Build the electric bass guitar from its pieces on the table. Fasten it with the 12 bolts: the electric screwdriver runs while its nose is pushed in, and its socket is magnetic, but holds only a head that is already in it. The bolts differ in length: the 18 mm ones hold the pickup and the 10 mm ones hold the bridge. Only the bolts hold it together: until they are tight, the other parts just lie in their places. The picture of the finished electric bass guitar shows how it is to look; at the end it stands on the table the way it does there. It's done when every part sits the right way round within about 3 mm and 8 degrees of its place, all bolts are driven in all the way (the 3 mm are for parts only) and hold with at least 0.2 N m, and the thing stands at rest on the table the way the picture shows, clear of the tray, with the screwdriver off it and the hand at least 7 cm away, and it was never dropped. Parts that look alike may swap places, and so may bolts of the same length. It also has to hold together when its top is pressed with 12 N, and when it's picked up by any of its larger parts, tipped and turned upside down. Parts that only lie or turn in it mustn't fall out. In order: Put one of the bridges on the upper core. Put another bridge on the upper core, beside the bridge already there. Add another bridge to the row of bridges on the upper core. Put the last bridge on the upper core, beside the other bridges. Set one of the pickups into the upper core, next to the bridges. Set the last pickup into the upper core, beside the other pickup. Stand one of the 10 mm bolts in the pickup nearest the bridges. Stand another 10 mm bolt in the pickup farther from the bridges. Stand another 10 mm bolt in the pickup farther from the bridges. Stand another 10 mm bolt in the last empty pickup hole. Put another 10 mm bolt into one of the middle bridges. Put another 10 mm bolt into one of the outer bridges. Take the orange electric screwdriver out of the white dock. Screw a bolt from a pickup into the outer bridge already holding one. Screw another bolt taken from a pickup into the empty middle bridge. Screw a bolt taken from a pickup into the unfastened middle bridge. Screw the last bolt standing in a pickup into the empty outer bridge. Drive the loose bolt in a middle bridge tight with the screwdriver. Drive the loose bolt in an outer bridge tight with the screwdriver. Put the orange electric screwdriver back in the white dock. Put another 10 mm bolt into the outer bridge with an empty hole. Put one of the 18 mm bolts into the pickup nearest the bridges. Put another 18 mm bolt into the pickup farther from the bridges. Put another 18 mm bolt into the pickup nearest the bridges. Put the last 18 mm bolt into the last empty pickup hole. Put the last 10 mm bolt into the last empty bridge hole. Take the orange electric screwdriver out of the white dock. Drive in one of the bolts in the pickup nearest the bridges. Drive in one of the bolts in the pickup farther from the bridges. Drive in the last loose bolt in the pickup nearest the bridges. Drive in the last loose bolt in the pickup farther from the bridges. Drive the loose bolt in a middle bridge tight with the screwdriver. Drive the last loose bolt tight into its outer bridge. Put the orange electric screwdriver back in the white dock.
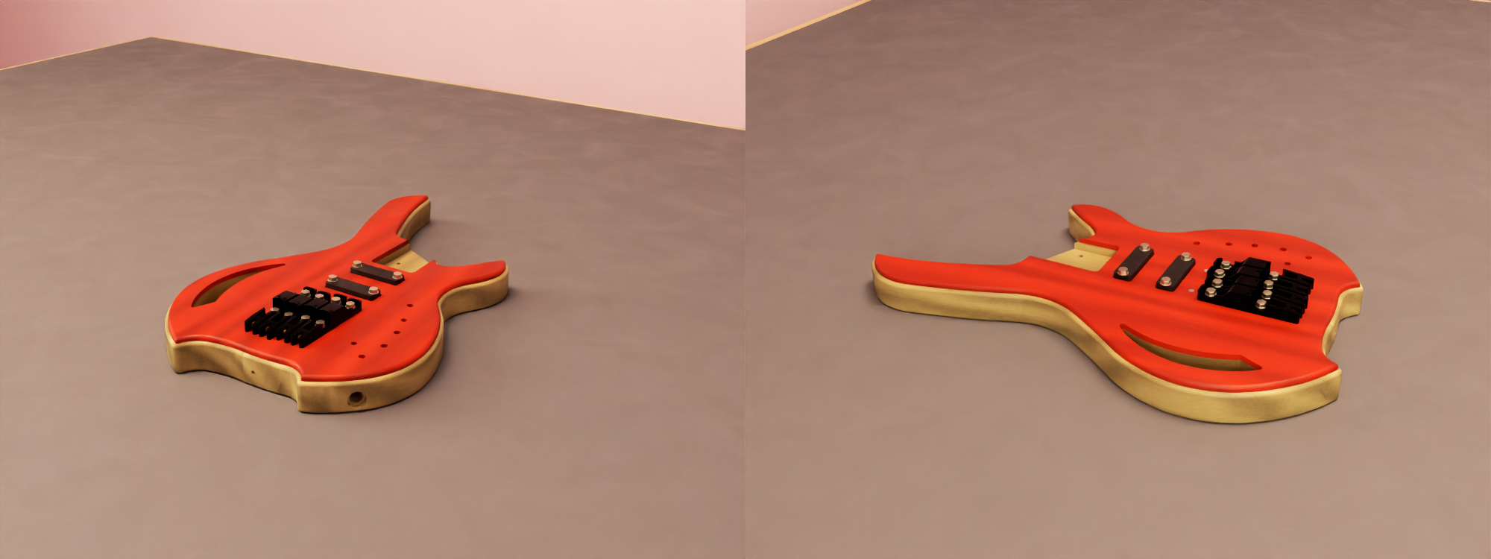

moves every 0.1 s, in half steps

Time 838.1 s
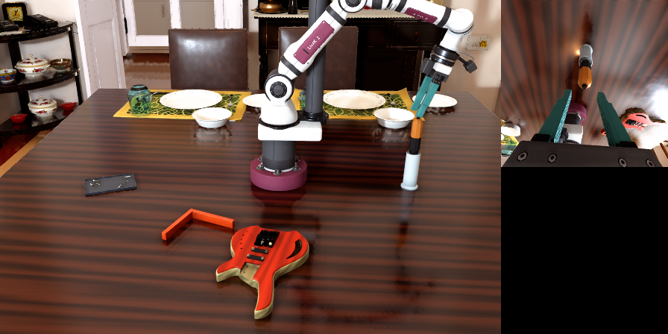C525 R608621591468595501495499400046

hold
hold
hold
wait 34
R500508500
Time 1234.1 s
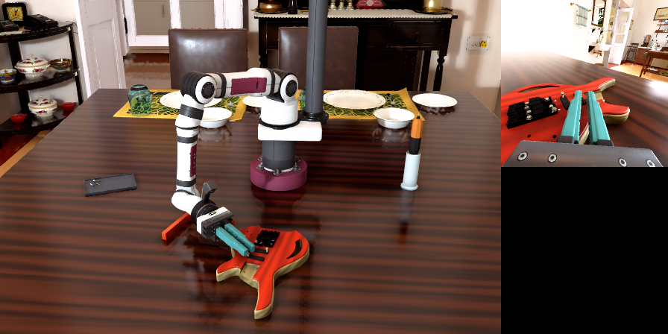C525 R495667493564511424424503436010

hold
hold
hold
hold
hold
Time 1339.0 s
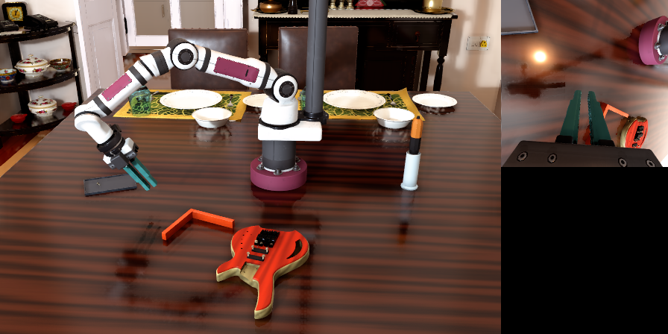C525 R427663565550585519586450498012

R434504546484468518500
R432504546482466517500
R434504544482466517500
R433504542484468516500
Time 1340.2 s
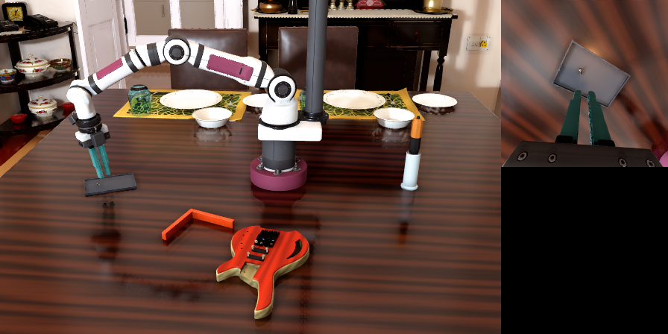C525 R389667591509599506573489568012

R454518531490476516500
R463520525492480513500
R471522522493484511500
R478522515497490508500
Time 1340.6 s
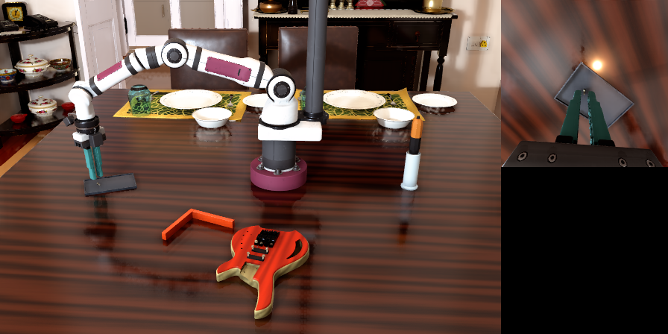C525 R382671596502600501564498576012

R487520508499496504500
R496514503498498502500
R498506500
hold
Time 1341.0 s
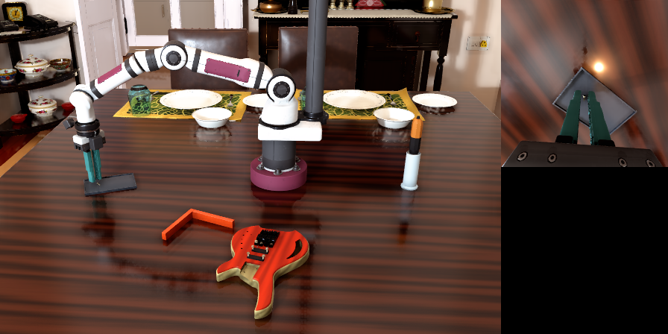C525 R380674597499600500563500578012

R500500500
hold
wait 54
R502502500502500500500
R504506499
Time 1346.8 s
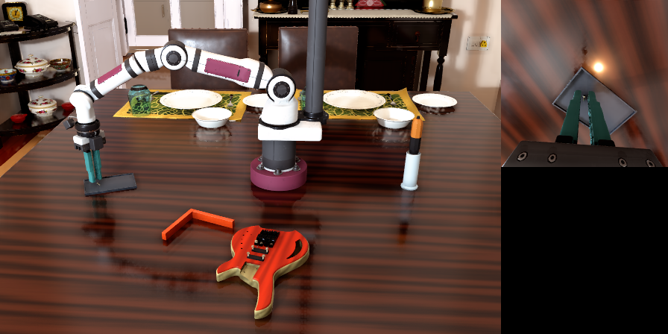C525 R381674597499600501563500578012

R504510499
R500514500500502500500
R500514500
R500512500500500500496
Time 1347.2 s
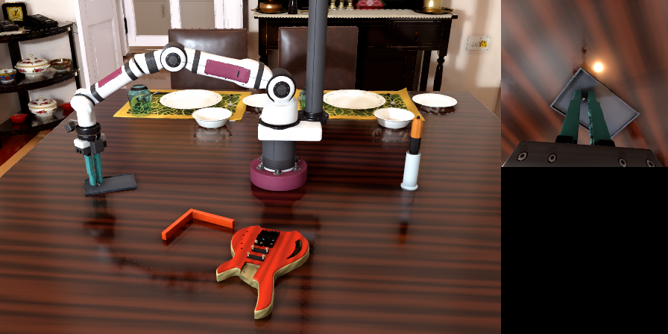C525 R381677597500600501563500577012

hold
hold
R500502500500500500497
hold
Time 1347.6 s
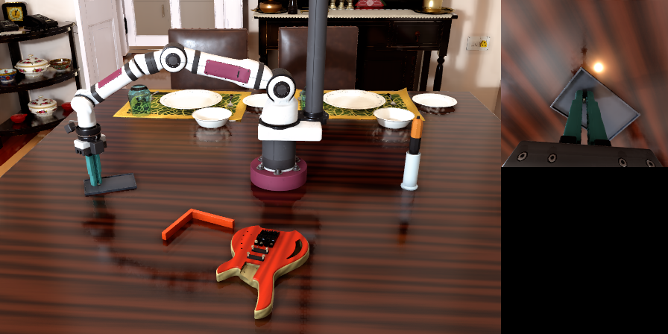C525 R381677596499600501563500578006

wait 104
R502496500
R502486500
R505472493504500499500
R514460482508500501500
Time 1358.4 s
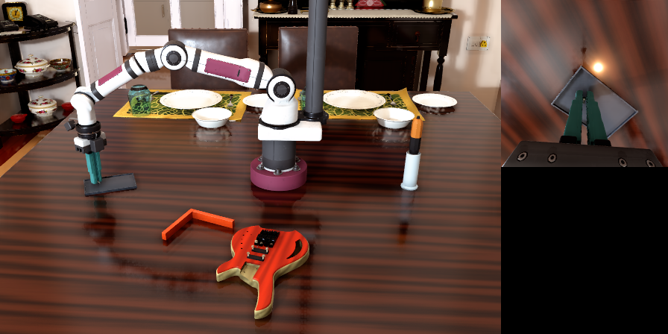C525 R381674596499600502563499578006

R529460466515498504500
R545464447521496505500
R559470435523496507500
R567476430523496509500
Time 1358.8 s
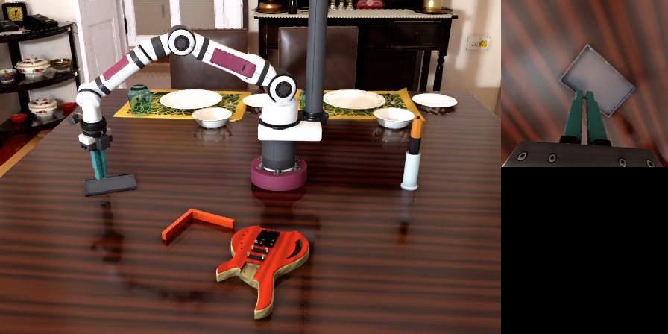C525 R390667586495599515562491578006

R572484427524496511500
R574490427524496511500
R577492428522494511500
R577494430522494511500
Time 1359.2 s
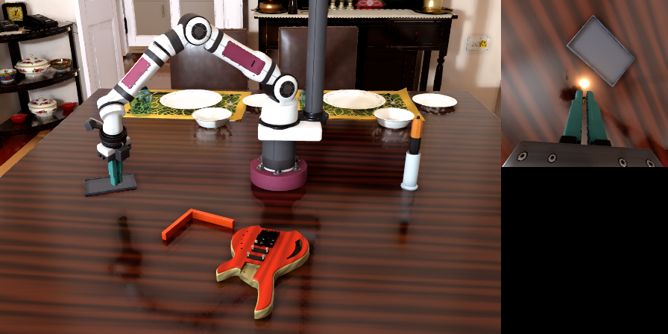C525 R405664571485594531560484578006

R577498432520496513500
R578498434520496515500
R579498432519492520500
R579498432519492520500
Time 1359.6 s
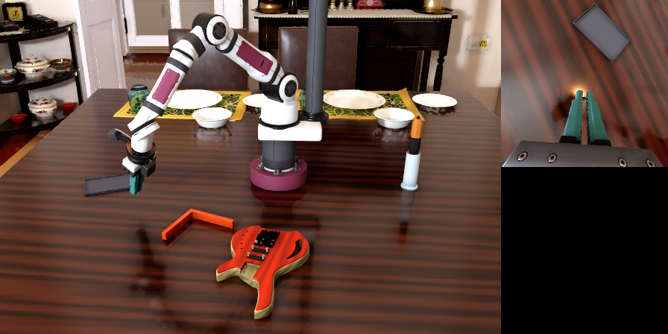C525 R421663557472586543559480578006

R580496434517492520500
R582496436517490522500
R584498438516490524500
R586498439516490524500
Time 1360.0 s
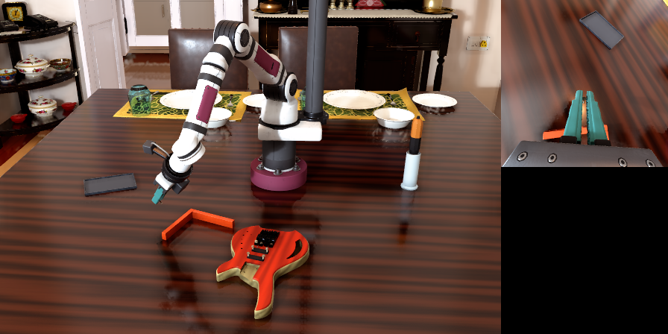C525 R437662544455574551557479580006

R587496441514490524500
R587496443514490524500
R587498445512490525500
R589496447512490525500
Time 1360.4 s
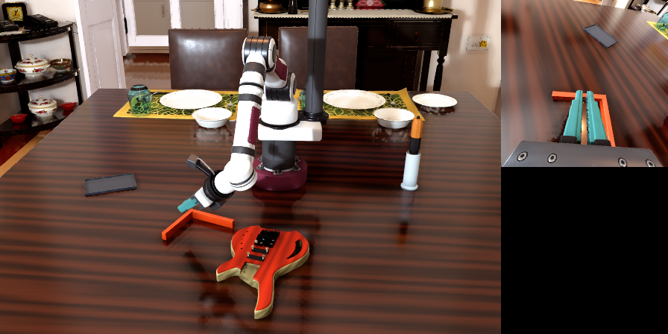C525 R455661532439559553554482582006

R591496447510488527500
R591496447510488527500
R592498449508486527500
R592500449508484527500
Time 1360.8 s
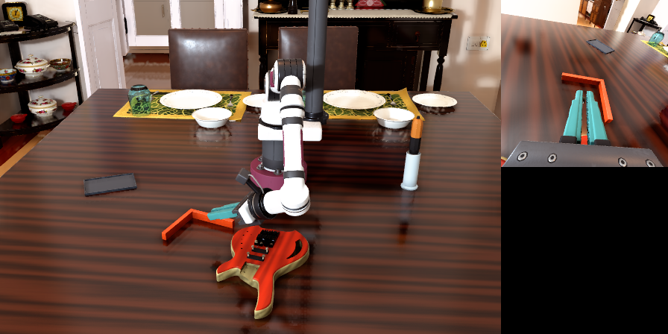C525 R474660521424541550549486586006

R590502451506482525500
R587504455505482523500
R579506462503484522500
R570510470501484520500
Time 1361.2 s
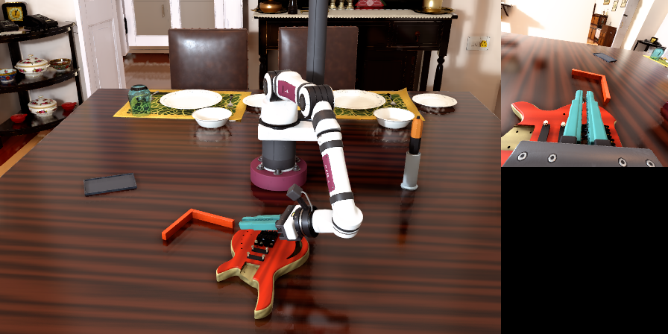C525 R492660511412525541540491591006

R559512477500486516500
R546514485500490512500
R533516491499494506500
R518516495501496504500
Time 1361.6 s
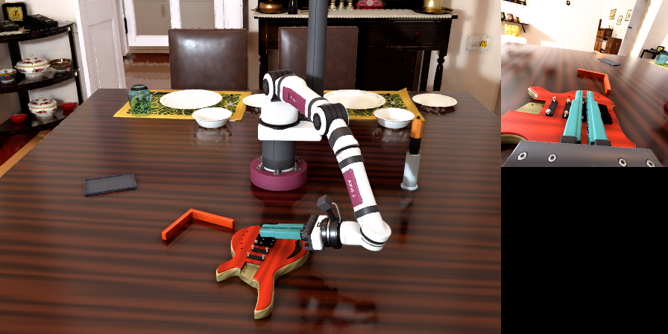C525 R502663508408517535534494594006

R508512499
hold
hold
hold
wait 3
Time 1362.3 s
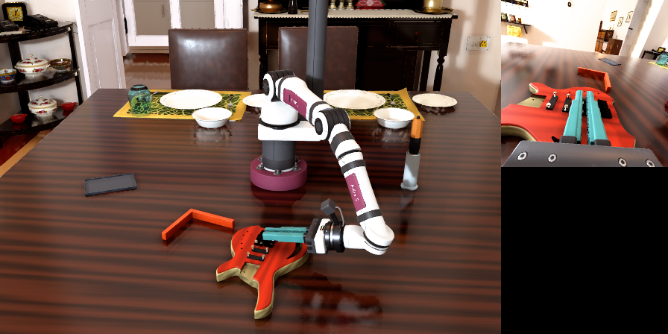C525 R503664508407516534533494594006

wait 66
R502502498498500502500
R502506498497500505500
R502510498497498505500
R500510500
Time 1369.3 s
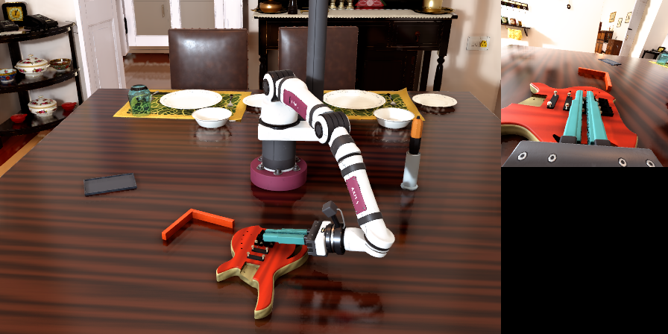C525 R503665507407514533533496594006

R500508500
R500506500
R500504500
hold
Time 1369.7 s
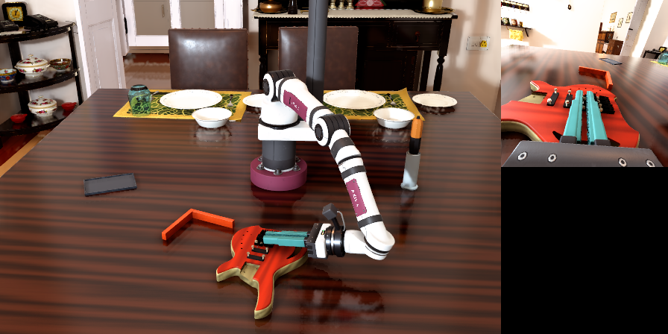C525 R503667507407514533533497594006

R500502500
hold
hold
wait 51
R500500500500500500504
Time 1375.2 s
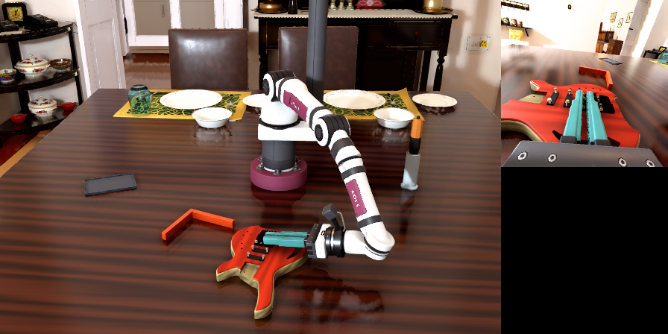C525 R503667507407514533533497594006

hold
hold
hold
hold
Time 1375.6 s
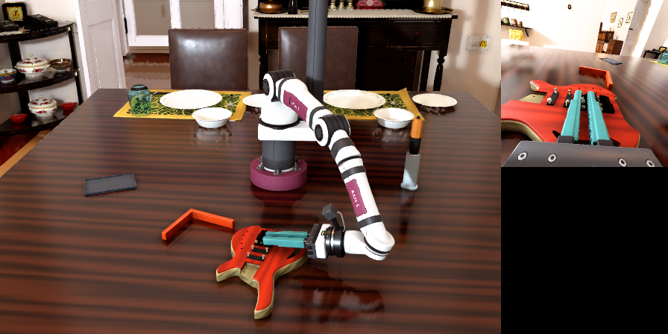C525 R503667507407514533533497594010

hold
hold
hold
hold
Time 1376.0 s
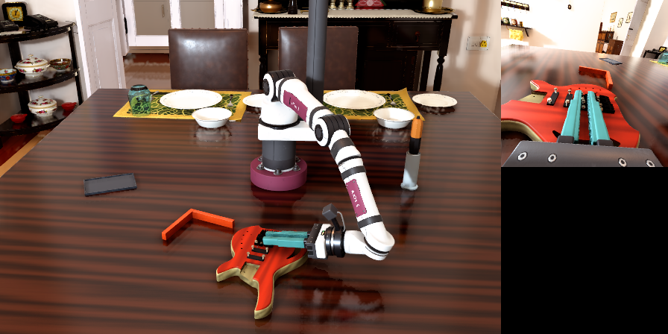C525 R503667507407514533533497594010

hold
hold
hold
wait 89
R500494500
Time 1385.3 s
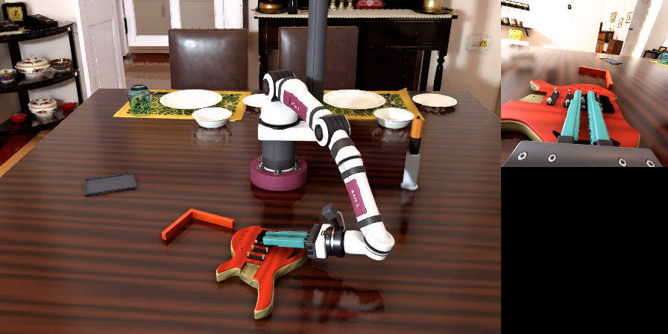C525 R503667507407514533533497594010

R500484500
R510476503504500497500
R523470509509496493536
R538470515514492488500
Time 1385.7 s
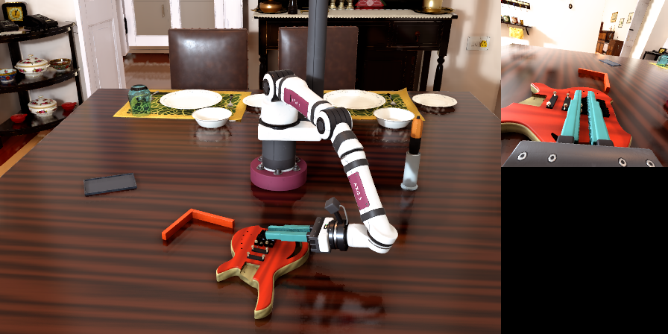C525 R505662508407516532531493595012

R552476523520490481500
R561486532523490477500
R564494539525488474500
R565492543525488474500
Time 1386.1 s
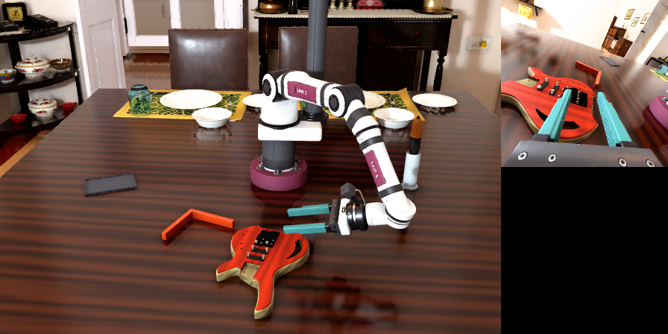C525 R517659514407526527520475595046

R565484543523486475500
R565478545520486473500
R563476546520486471500
R561478546522486471500
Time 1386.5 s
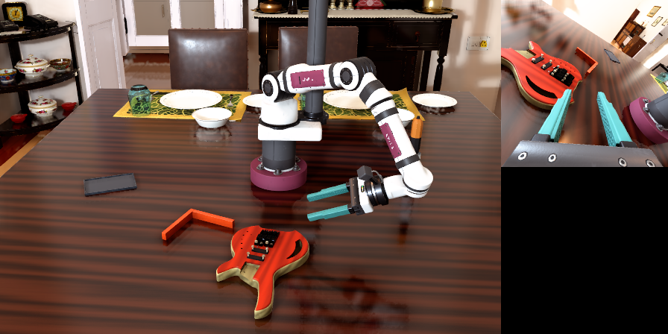C525 R531655523411540521503458591046

R561478544522484473500
R561478544520484473500
R561478544518486471500
R561478546518484471500
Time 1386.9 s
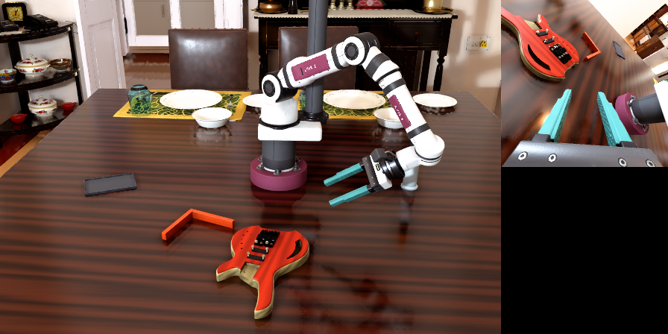C525 R543650533418554517483448583046

R559478548520484471500
R557478548520484471500
R559476548520484471500
R559478548518484471500
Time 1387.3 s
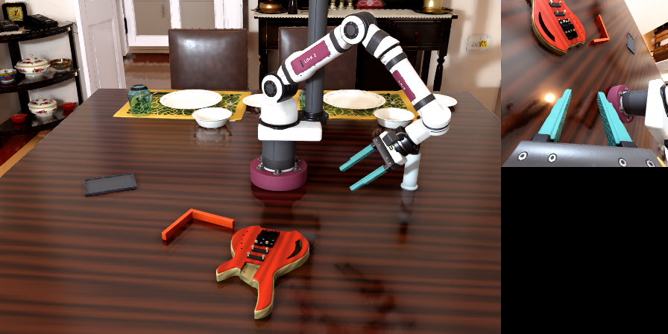C525 R554646541427566515464443574046

R560478550518484469500
R558476552520484469500
R558476552520484471500
R558476552518484471500
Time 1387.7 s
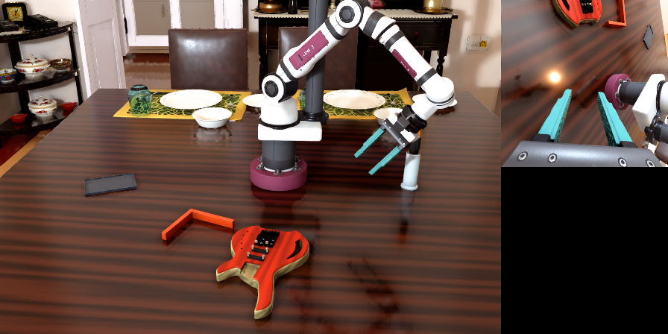C525 R568641553442580517441445559046

R558476552518484469500
R558470552518484469500
R558462552518484469500
R558452552518482469500
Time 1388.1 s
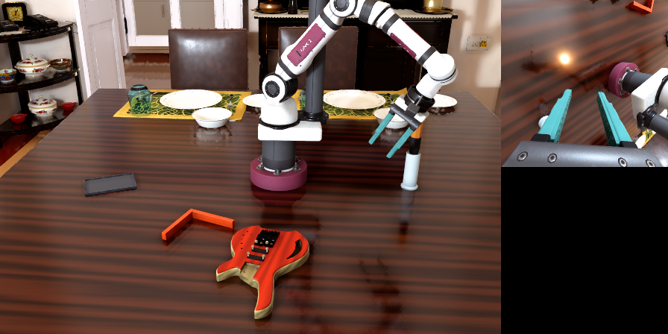C525 R579635563456587520426452547046

R558442554518482469500
R556442553516482469500
R556448555516482469500
R556460555518482469500
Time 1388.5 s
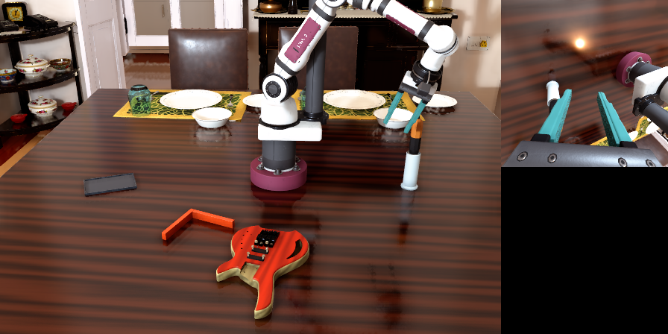C525 R592623575474593525410467529046

R554472555518482469500
R552484551518484471500
R549492548516486473500
R544498542515486476500
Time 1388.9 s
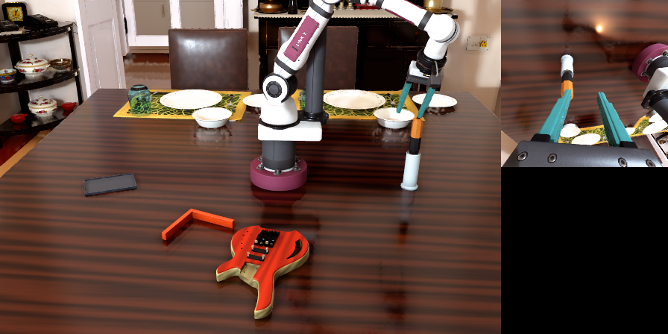C525 R603619586490594534402484515046

R540504539511488478500
R533508532509490480500
R526510525508492485500
R517510518507496489500
